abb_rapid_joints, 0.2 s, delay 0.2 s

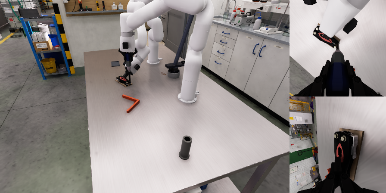R joints 5 12 41 150 -144 39 67, 400 -32 55, 74 32 -59, -54 -23 -81, 0. L joints 33 -5 10 124 0 61 102, 385 32 217, 0 1 -100, -87 50 0, 34. Camera 621 1123 645, -26 -79 -56, -95 31 0
T_ROB_R: MoveAbsJ [4.9,12.2,40.7,149.7,-143.7,39.2,66.8], vmax, fine, tool0;
T_ROB_R: g_MoveTo 0.0;
T_ROB_L: MoveAbsJ [32.8,-4.6,9.7,123.9,0.4,60.8,102.3], vmax, fine, tool0;
T_ROB_L: g_MoveTo 34.3;

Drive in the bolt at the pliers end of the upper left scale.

T_ROB_R: MoveAbsJ [5.4,14.7,40.3,149.6,-144.5,41.5,66.9], vmax, fine, tool0;
T_ROB_L: MoveAbsJ [32.8,-4.4,9.7,124.7,0.5,59.6,102.2], vmax, fine, tool0;
T_ROB_L: g_MoveTo 0.0;
